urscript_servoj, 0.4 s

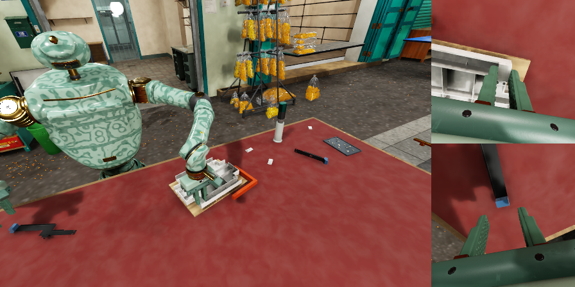R joints 58 61 -43 127 131 -144 -136, 418 -310 69, -4 -8 -100, 92 -38 -1, 44. L joints 100 43 -93 74 119 -100 -105, 622 311 48, 1 0 -100, 23 -97 0, 17. Torso joints 198. Base. Camera 1084 188 598, -77 32 -55, 41 91 -5
servoj([1.0118, 1.0675, -0.7436, 2.2220, 2.2949, -2.5120, -2.3721]) # right
rq_move(153) # right
servoj([1.7496, 0.7505, -1.6230, 1.2901, 2.0727, -1.7407, -1.8381]) # left
rq_move(215) # left
set_torso([0.198])
set_base([0.000, 0.000, 0.0000])

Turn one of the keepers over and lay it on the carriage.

servoj([1.0131, 1.0674, -0.7443, 2.2217, 2.2959, -2.5125, -2.3716]) # right
servoj([1.7468, 0.7482, -1.6228, 1.2859, 2.0706, -1.7383, -1.8409]) # left
rq_move(188) # left
